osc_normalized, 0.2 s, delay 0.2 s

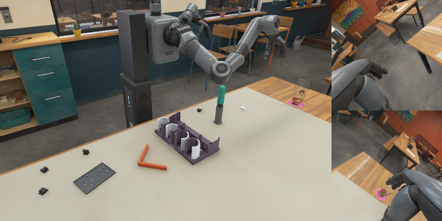R 519 -471 334, 0 0 -100, 100 0 0, 96, tips 17 -13 122, 29 106 123, 6 107 125, -18 107 121. L 484 77 342, 0 0 -100, -100 0 0, 96, tips 17 13 122, 29 -106 123, 6 -107 125, -18 -107 121. Base. Camera -648 -1201 731, 46 73 -51, 84 -54 -1

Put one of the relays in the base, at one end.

[0.000, 0.000, 0.000, 0.000, 0.000, 0.000, -1.00, 0.000, 0.000, 0.000, 0.000, 0.000, 0.000, 0.000, 0.000, 0.000, 0.000, 0.000, 0.000, -0.002, 0.000, 0.001, 0.000, 0.000, 0.000, -1.00, 0.000, 0.000, 0.000, 0.000, 0.000, 0.000, 0.000, 0.000, 0.000, 0.000, 0.000, 0.000, -0.123, 0.000, 0.000]
